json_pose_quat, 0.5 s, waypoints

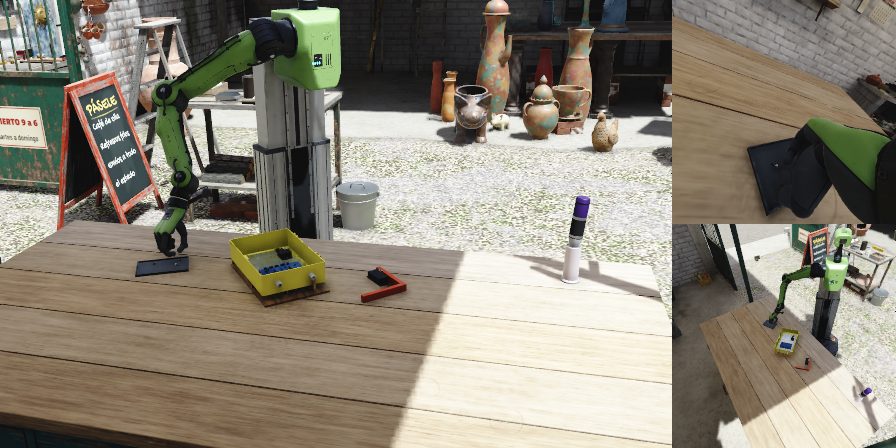R 232 -574 787, 15 7 -99, 40 -92 0, 3, tips 17 34 106, 18 60 108, 6 43 74, -10 40 66. Base. Camera 2049 -1119 1590, -80 48 -37, 52 85 -3
{"arm": {"position": [0.232, -0.574, 0.787], "rotation": [0.017, -0.976, -0.203, -0.078], "gripper": 0.003, "thumb": [0.017, 0.034, 0.106], "index": [0.018, 0.060, 0.108], "middle": [0.006, 0.043, 0.074], "ring": [-0.010, 0.040, 0.066]}, "base": [0.000, 0.000, 0.000]}

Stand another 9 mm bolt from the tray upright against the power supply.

{"arm": {"position": [0.242, -0.579, 0.765], "rotation": [0.012, -0.976, -0.204, -0.081], "thumb": [0.017, 0.034, 0.107], "index": [0.017, 0.060, 0.108]}}
